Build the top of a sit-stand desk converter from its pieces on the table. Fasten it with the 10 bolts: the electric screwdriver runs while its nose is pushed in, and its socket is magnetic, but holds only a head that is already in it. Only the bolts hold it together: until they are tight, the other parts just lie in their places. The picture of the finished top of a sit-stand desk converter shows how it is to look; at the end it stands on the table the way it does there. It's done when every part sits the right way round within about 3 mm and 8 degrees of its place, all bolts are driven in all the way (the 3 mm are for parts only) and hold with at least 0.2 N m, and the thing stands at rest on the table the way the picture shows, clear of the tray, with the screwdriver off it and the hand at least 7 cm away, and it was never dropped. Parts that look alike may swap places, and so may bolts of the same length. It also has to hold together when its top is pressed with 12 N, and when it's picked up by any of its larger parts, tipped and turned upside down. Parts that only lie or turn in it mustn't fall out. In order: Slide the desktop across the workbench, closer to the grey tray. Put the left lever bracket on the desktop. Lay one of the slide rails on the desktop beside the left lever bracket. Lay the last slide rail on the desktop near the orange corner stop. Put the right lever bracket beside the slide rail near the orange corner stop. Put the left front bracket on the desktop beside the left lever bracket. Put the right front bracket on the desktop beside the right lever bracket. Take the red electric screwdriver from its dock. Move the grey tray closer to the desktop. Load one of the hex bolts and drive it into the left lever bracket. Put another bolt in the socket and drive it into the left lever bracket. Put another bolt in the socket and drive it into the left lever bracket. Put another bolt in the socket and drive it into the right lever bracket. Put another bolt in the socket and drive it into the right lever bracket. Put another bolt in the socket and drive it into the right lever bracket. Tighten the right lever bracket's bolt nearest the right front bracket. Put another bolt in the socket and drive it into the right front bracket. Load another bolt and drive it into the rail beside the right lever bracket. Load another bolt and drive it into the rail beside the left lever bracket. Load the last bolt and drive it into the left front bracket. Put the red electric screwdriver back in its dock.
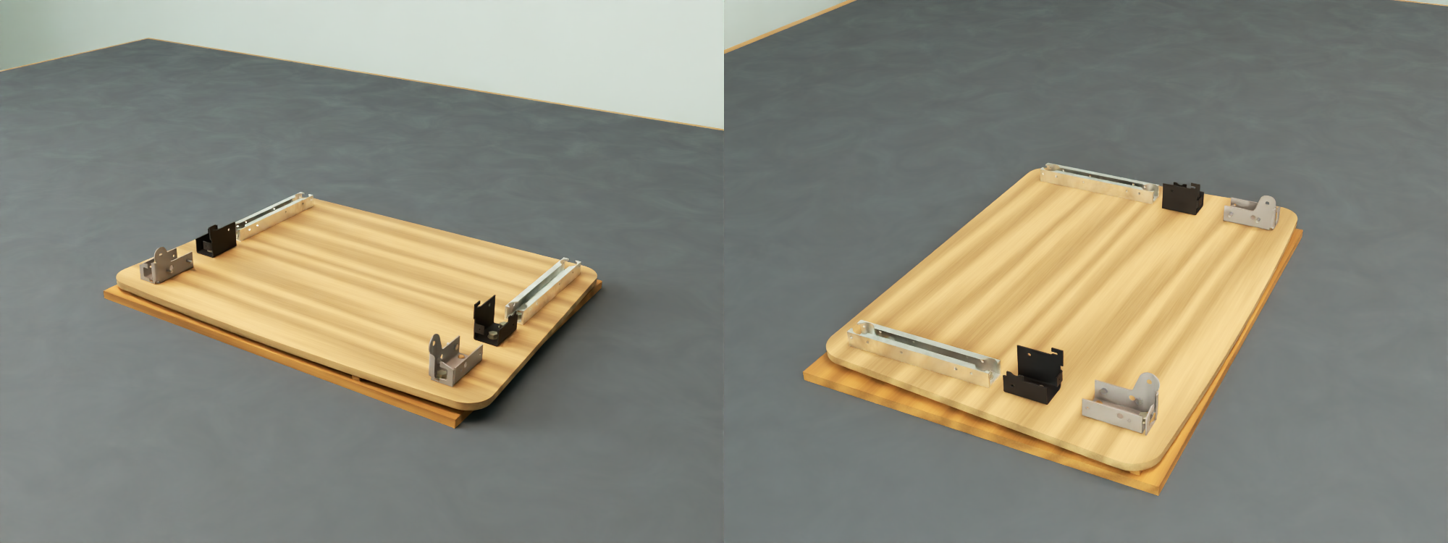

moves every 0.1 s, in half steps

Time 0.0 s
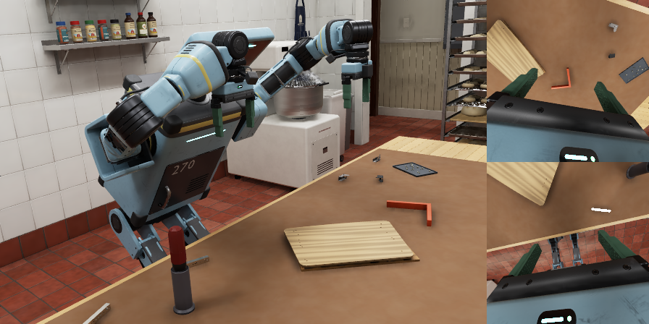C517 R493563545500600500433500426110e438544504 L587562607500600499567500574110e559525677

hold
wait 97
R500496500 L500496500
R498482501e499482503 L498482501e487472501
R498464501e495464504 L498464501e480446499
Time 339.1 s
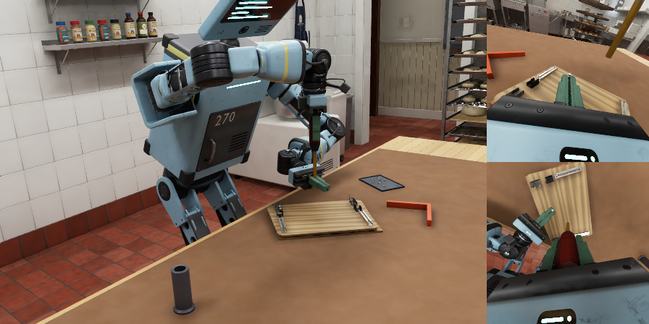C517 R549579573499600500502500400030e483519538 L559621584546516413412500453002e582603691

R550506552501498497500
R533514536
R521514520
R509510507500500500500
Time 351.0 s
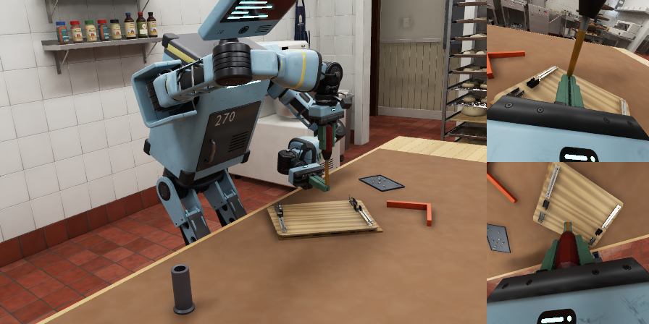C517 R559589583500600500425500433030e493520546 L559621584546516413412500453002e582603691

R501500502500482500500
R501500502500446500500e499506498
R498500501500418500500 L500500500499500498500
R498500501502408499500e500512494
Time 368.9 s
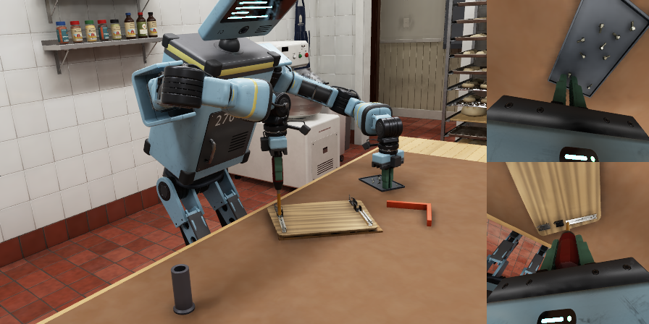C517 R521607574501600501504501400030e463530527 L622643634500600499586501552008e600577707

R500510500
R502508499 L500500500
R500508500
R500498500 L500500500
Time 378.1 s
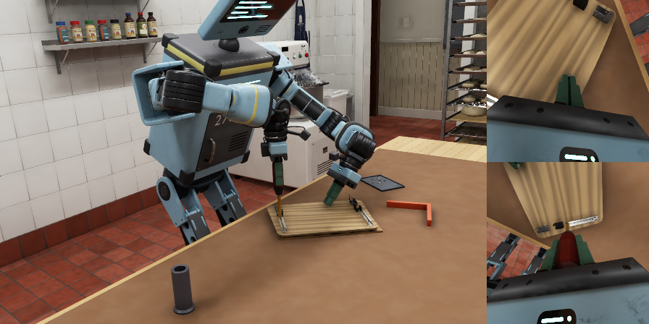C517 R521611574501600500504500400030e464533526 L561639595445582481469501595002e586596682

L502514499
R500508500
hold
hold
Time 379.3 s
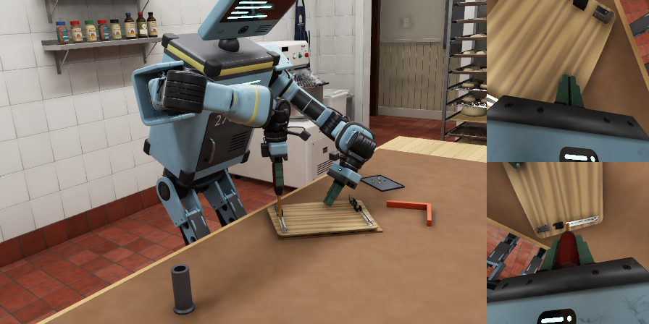C517 R521611574501600500504500400031e464533526 L561639595445581481469501595002e586596682

hold
hold
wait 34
R500506500503498501500
R499502498503496501500
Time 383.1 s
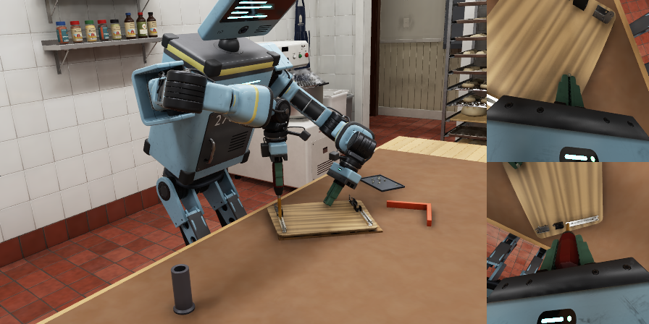C517 R521611574501600500504500400031e464533526 L561639595445582481469501595002e586596682

R499494498503494501500
R498480501
R501462502501496502500 L501512497
R508448505 L501506497
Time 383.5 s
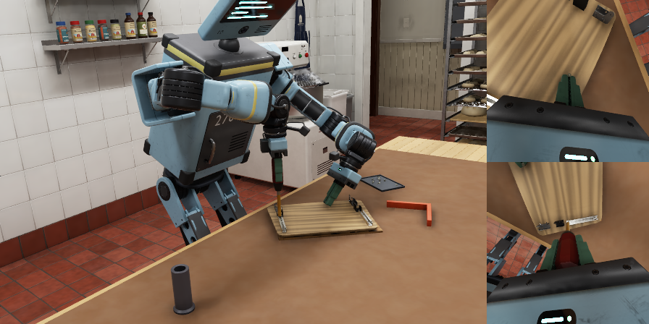C517 R521607574501600501508501400030e463531526 L561639594445582481469501595002e586596682

R517446511e512466510 L502498499
R529446521 L500484500499500503500
R539446534500502500500 L494466500497500508500e505490502
R550448545500504500500 L487462501496500517500
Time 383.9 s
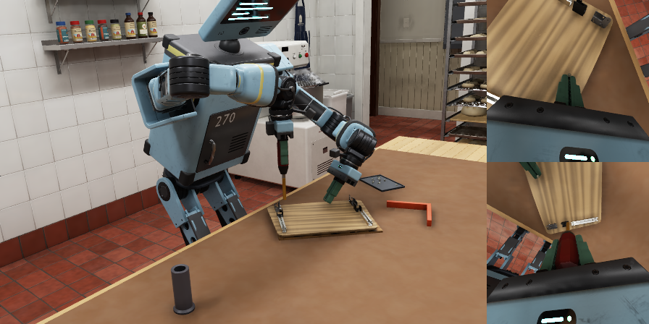C517 R527595579501600501507501400030e469524530 L560635594444580480468501595002e587596682

R558452551500504500500 L479468502492500529500
R558456551 L473476502487500539500
R557454549500502500500 L468474501484500547500
R549462543500504500500 L464474501483500550500
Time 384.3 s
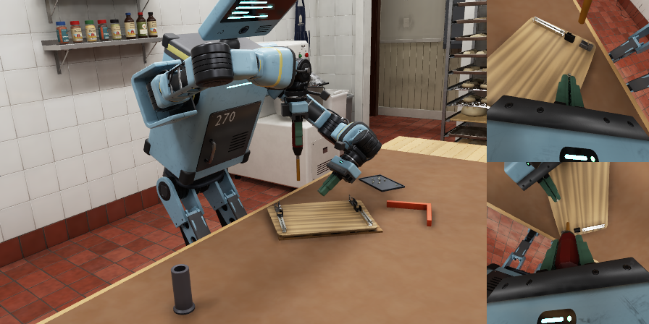C517 R540584590500600501505501400030e482519538 L555628595424560474468501595002e584600685

R539474534e538482532 L466474500483500551500
R526490522 L468476500484500549500e468532501
R514502509e512498510 L472482500488500541500
R503510503 L480490503493500531500
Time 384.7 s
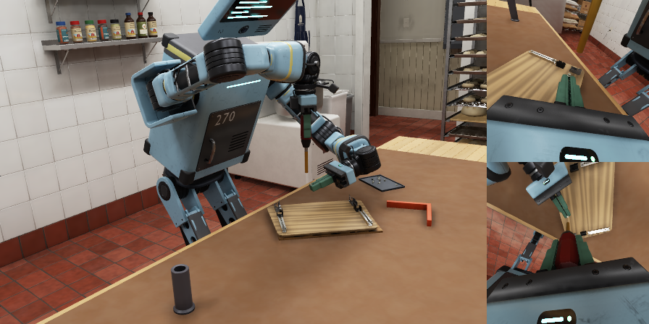C517 R546582595499600501504501400030e489518543 L548624595408526469468499595002e577607686

R503498501 L489484500493500520500
R498504501500500500500 L493500503498500511500
L498498501
hold
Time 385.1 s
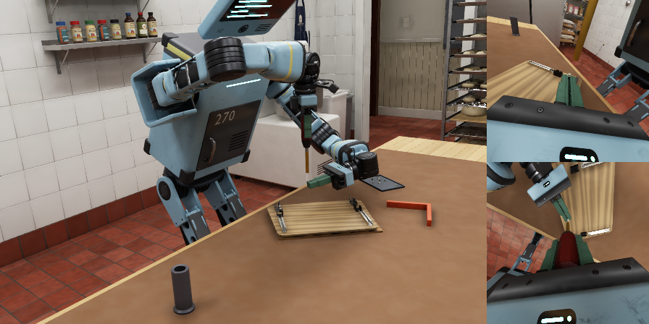C517 R546582595500600501504501400030e489517544 L547622595406516468468500595002e575608686

R500500500
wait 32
R500500500
R502506499
R502514499
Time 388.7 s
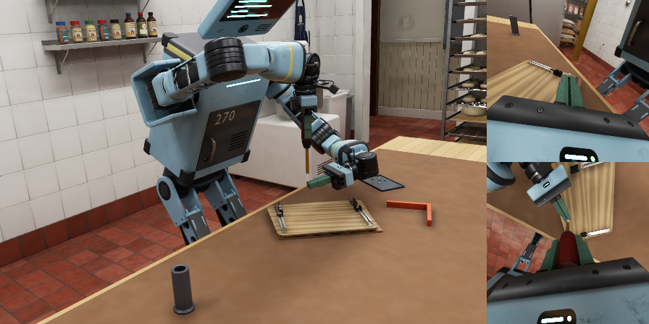C517 R546583595500600501504501400030e489517544 L547622595406516468468500595002e575608686

R504522499
R504526499
R502522499
R500514500 L500498500
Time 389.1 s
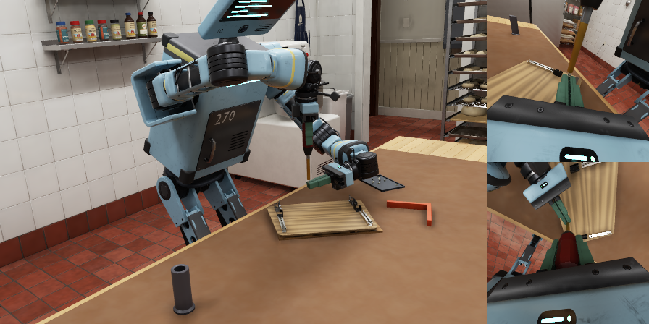C517 R547588595500600501504501400030e490521543 L547622595406516468468499595002e575608686

R498508501
R498506501500498500500
R498504501500486500500 L500498500498500501500
R498504501500474500500
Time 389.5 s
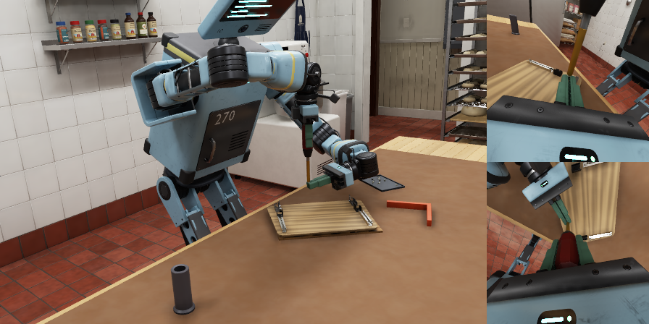C517 R547589595501600501508501400030e490521543 L547622595407516468468500595002e575608686

R500504500500464500500
R502504499500458500500e503504501
R503502501500456500500 Le502506499
R501502504498456501500
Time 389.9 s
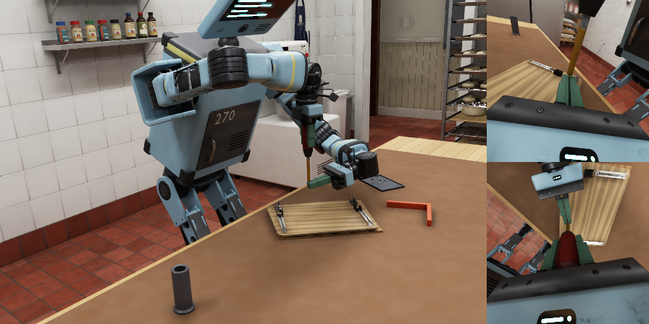C517 R547589595501600501534501406030e490523543 L547622595407516468468500595001e575608686

R500504504499462498500
R499500503499474498500
R497504499502490499500
R499502498502512499500e497494499
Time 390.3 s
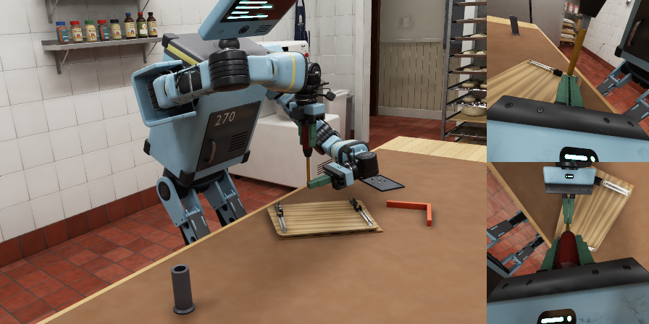C517 R547590595501600500555500416030e491524543 L547622595407516468468500595001e575608686

R500502500502544499500
R501502502500570500500
R503500501500586500500e500484506
R500504500502594499500 Le497494497
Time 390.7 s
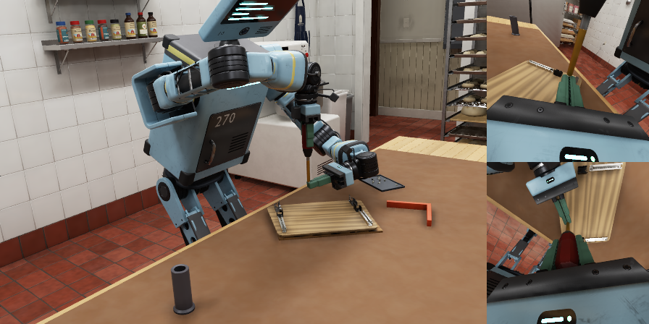C517 R547589595501600500511500401030e491521543 L547622595407516468468500595001e575610686

R500504500502596499500
R500500500502594499500
R500504500503596501500
R500500500502584499500e498484507
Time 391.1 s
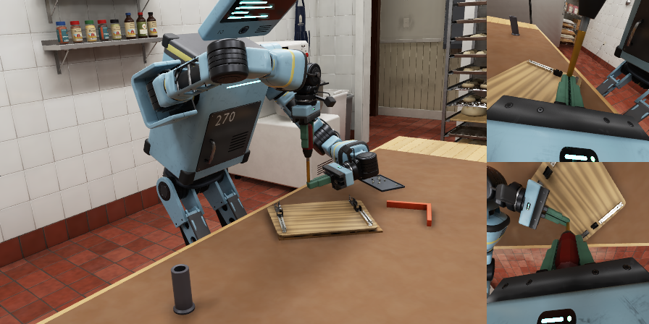C517 R547590595501600500441501419030e490518544 L547622595406516468468500595002e575609686

R500500500500546500500 Le499500498
R500500500500514500500
hold
hold
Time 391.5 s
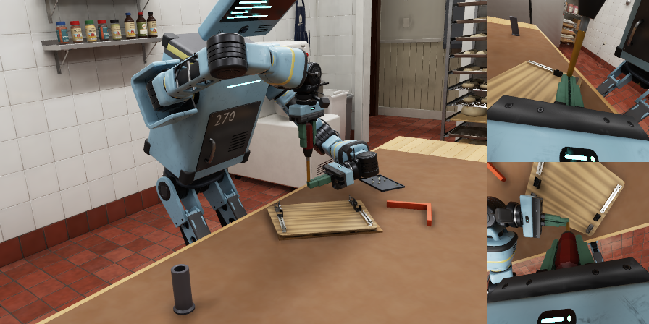C517 R547590595500600501426501433030e490515545 L547622595406516468468500595002e575609686

hold
hold
hold
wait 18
R501500502500486500500
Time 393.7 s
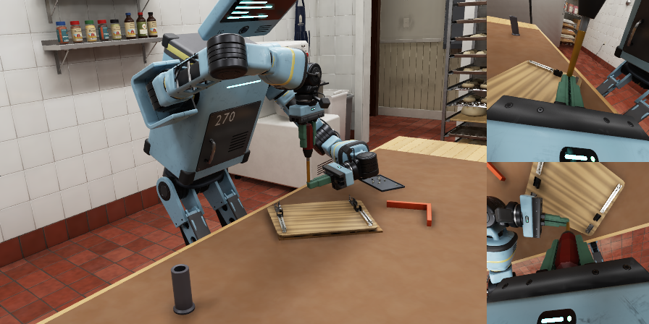C517 R547590595500600501426501433030e490515545 L547622595407516468468500595002e575609686

R501500502500450500500
R501502502499420498500
R500502500500408500500
R500500500500406500500e499518492
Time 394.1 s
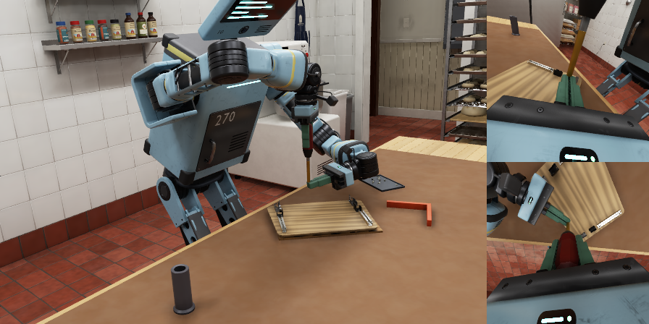C517 R547590595500600500470500405030e491520544 L547622595407516468468500595002e575609686

R500500500500406500500
R501500502500420500500
R500502500500458500500
R500502500
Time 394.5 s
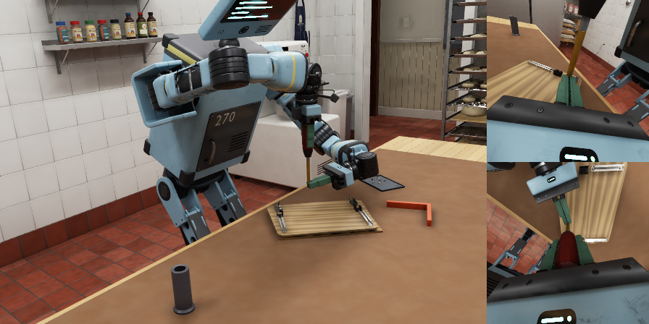C517 R547590595500600500524500403030e491523543 L547622595407516468468500595001e575609686

hold
hold
hold
R498500501500492500500
R494500500500480500500e495498498
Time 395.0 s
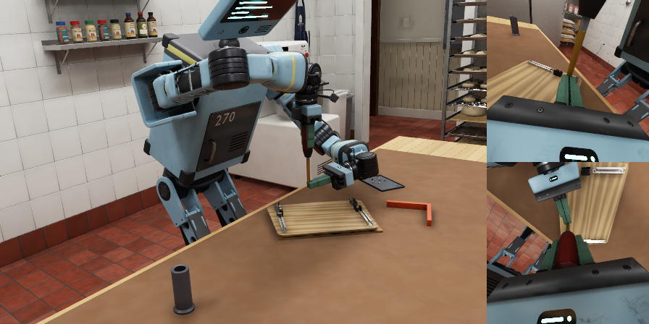C517 R547590595500600500527500404030e491523543 L547622595407516468468500595001e575609686

R495502498500470500500 Le502498499
R499502498500462500500e499504498
R500508500501456502500 L499506503
R505492502498454501500
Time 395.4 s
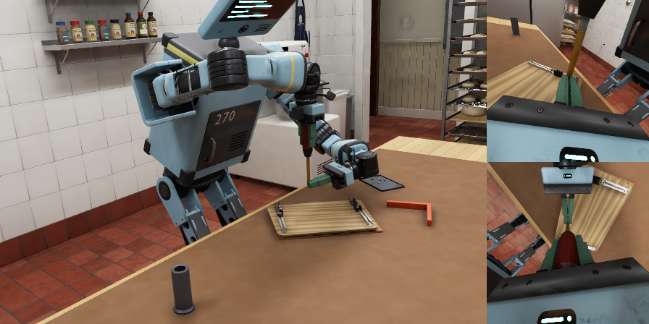C517 R547589595501600500552500415030e490523542 L547621595407516468468500595002e575608686

R500504504499460503500
R497502503500468500500
R496500501502482499500
R496500500503496501500
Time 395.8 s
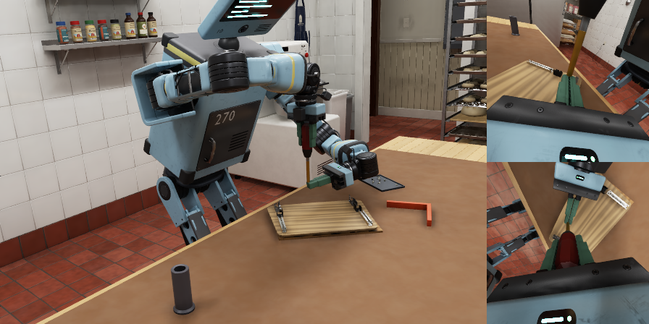C517 R546590595501600500571499429030e490525542 L547622595406516468468500595001e575608686

R497500499501524502500e498492501
R498500501501556502500
R498500501501578502500e500486504
R498502501501590502500 Le502506499
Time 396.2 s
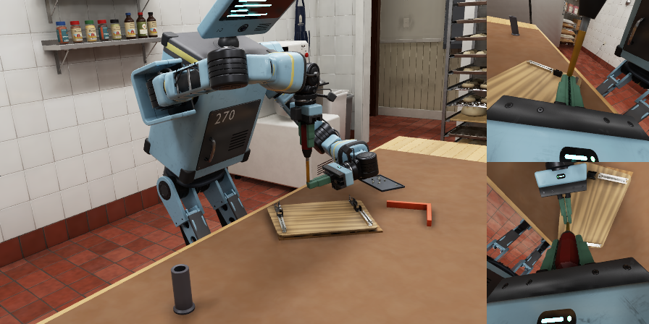C517 R546590595501600500540499409030e490523542 L547622595406516468468500595002e574607686

R499500498503594501500e500484504
R499502498503594501500
R500494500501594502500e499476509
R498504501501594502500
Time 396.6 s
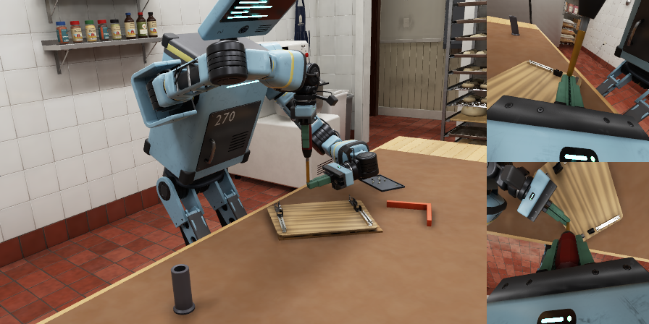C517 R546590595501600500461501408030e490519543 L547622595406516468468500595002e575608686

R500500500501570502500
R500500500501532502500
hold
hold
hold
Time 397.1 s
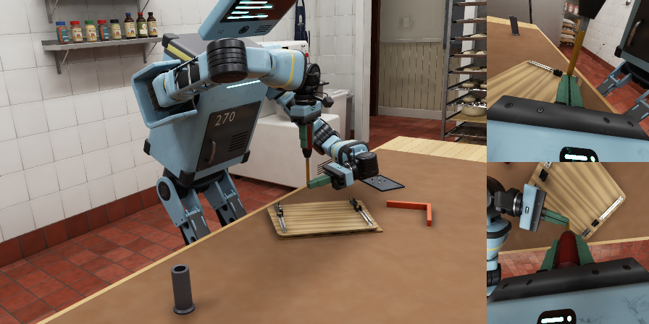C517 R546590595501600500441501419030e490518544 L547622595406516468468500595001e575609686

hold
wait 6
L500498500500500500514
L500500500500500500512
R500500500
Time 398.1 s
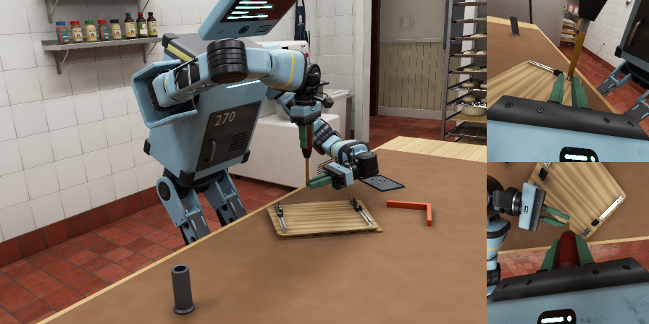C517 R546590595500600501441500419030e490518544 L547622595407516468468500595013e575608686

hold
hold
R500494500
R503488501
R503482501
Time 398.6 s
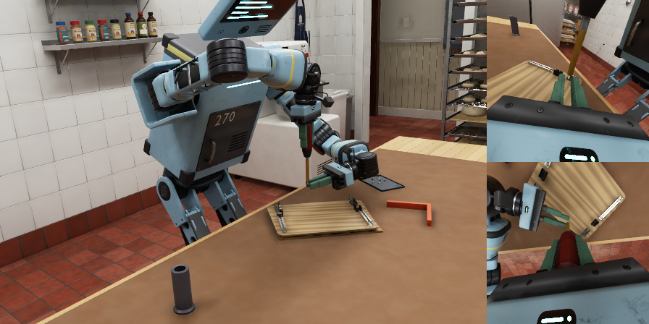C517 R546589595500600500441500419030e490518544 L547622595407516468468500595013e575609686

R503478503
R503478501
R501482502e497486503
R501488502
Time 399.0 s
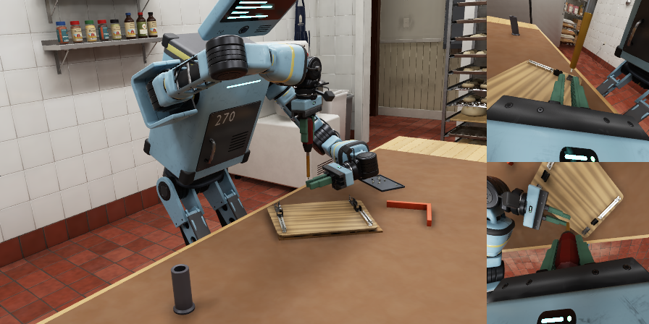C517 R547585595500600500441500419030e490516545 L547622595407516468468500595013e575608686

hold
hold
hold
hold
hold
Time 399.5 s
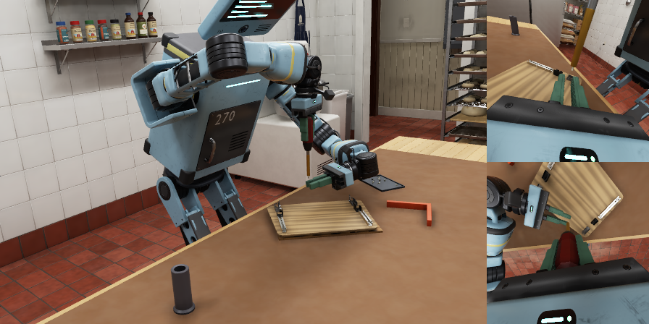C517 R547585595500600500441500419030e490515545 L547622595406516468468500595013e575608686

hold
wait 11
R492502497500494500500 L505500502
R481506490500488500500 L515500505
R465514481500476500500 L526500511496504495500
